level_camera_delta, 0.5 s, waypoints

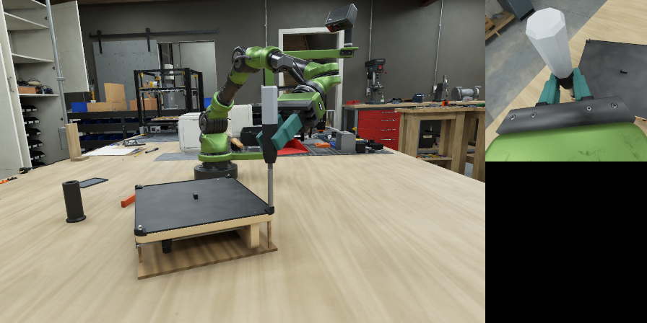R 51 78 564, -61 55 -58, -68 1 73, 28. Camera 301, -1 20 98, 100 3 0

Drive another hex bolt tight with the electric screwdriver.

R500502501501500500472
